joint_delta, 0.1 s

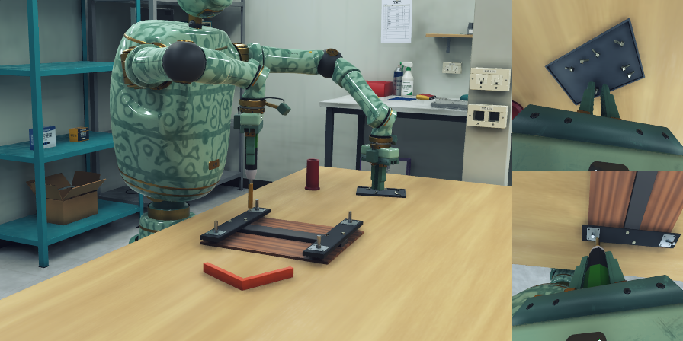R joints 109 44 -103 135 119 -97 100, 352 -153 165, 0 0 -100, 35 -94 0, 30. L joints 102 42 -124 81 117 -69 -59, 552 309 28, 0 0 -100, 92 -40 0, 13. Torso joints 273. Base. Camera 1163 -1779 502, -43 88 -20, 90 44 2

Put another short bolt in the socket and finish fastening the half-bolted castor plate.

R501500501500502500500471 L493497501494496505497510
